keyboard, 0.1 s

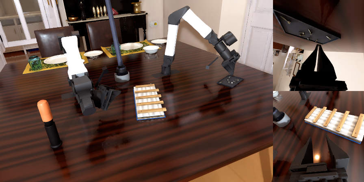R -133 444 874, 64 50 58, 67 2 -75, 45. L 544 502 1118, 57 73 -37, 52 3 86, 6. Camera 542, -3 46 89, 100 7 0

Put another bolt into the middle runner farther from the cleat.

L> a15 r1 s13 k2 j2 x6
